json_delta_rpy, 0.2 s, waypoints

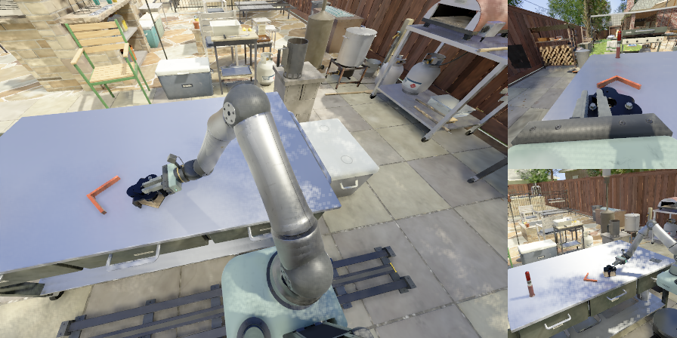R 427 444 113, -11 98 -15, 99 12 1, 15. Base. Head -13 52. Camera 6 132 652, 60 -14 -78, -23 -97 0

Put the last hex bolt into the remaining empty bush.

{"arm": {"position": {"x": -0.2, "y": 0.1, "z": 9.2}}}
